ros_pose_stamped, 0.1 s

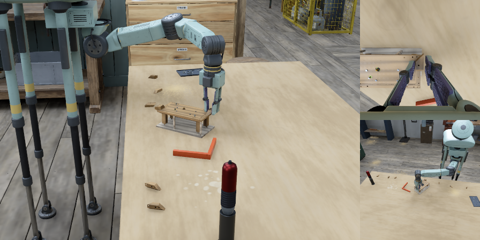R 678 -437 92, 0 1 -100, 82 -57 -1, 25. Base. Camera 429 -2030 760, 7 91 -41, 100 -8 0
pose: {position: {x: 0.6777, y: -0.4369, z: 0.0917}, orientation: {x: -0.887, y: -0.462, z: -0.001, w: 0.004}}
gripper: {position: 0.0248}
base: {forward: 0.0000, left: 0.0000, turn_left: 0.000}

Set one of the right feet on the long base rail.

pose: {position: {x: 0.6778, y: -0.4369, z: 0.0937}, orientation: {x: -0.887, y: -0.462, z: -0.001, w: 0.004}}
base: {forward: -0.0001, left: -0.0001, turn_left: 0.000}
